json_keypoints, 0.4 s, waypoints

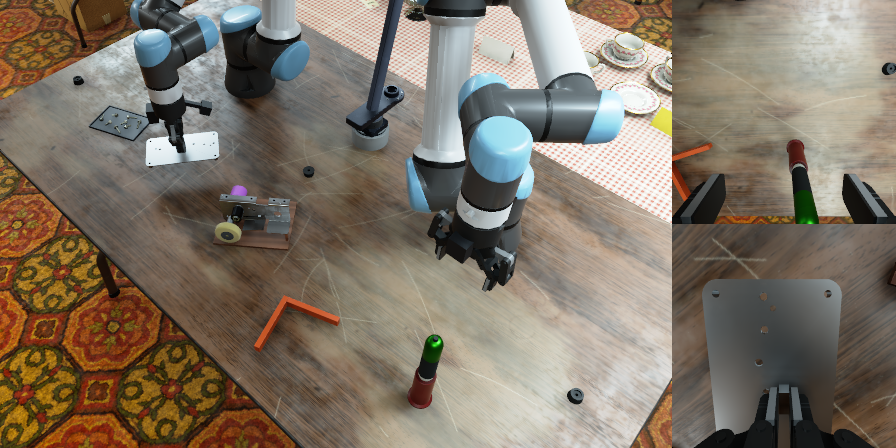R 412 -271 855, 0 0 -100, 60 80 0, 7. L 381 520 1061, 0 0 -100, 0 100 0, 85. Camera 925 739 1859, -46 -43 -78, -68 73 0
{"right": {"points": [411.8, -270.9, 975.4, 403.7, -281.5, 855.3, 420.3, -259.6, 855.4]}, "left": {"points": [381.2, 519.9, 1180.8, 380.6, 572.3, 1060.6, 380.7, 466.9, 1060.9]}}

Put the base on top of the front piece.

{"right": {"points": [414.9, -200.0, 1035.4, 407.6, -207.4, 915.4, 421.1, -192.6, 915.3]}, "left": {"points": [381.3, 519.7, 1180.8, 380.7, 572.5, 1060.8, 380.8, 467.1, 1060.7]}}
